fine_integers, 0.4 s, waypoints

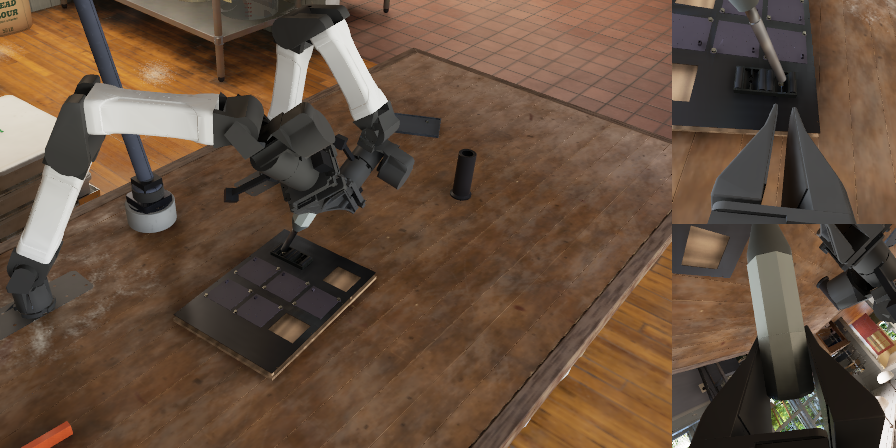R 380 78 192, 8 74 -67, -76 48 44, 34. L 293 172 87, 0 -86 -50, -100 0 0, 12. Camera 1034 -653 883, -51 62 -60, 75 66 4
38044,7765,19223,-10239,23287,9877,3380,29307,17183,8666,15851,-15890,9137,1181

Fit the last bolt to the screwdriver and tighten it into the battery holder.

38191,7638,20962,-10187,23199,9887,2380,29330,17205,8684,15856,-15901,9148,1181
